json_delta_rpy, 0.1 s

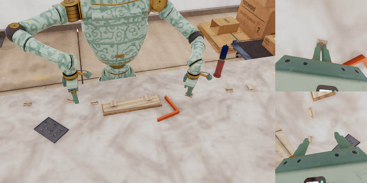R 450 -274 864, 0 2 -100, 100 -1 0, 86. L 479 343 777, 0 0 -100, 77 -64 0, 7. Base. Camera 1366 -161 1711, -71 16 -69, 22 98 0

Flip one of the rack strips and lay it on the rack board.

{"right": {"position": {"x": -0.1, "y": 9.5, "z": 2.3}, "rotation": {"roll": 4.1, "pitch": 0.6, "yaw": -2.5}, "grip": 0.56}, "left": {"position": {"x": 0.6, "y": -0.2, "z": 7.5}, "grip": 0.00}}
